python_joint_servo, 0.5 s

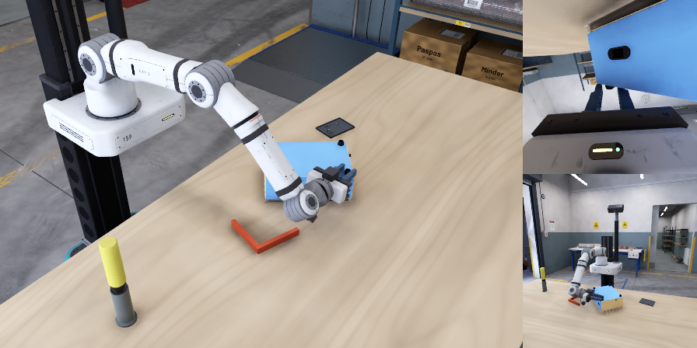R joints -5 79 59 88 84 -135, 723 277 107, -5 99 -10, -100 -5 5, 27. Torso joints 532. Base. Camera 1318 -759 978, -53 60 -60, 75 66 0
arm.servo_j([-0.082, 1.382, 1.028, 1.530, 1.470, -2.359])
arm.gripper.move(0.027)
torso.move(0.532)
base.move(0.000, 0.000, 0.000)

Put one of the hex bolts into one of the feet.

arm.servo_j([-0.103, 1.293, 1.093, 1.471, 1.442, -2.365])
arm.gripper.move(0.011)
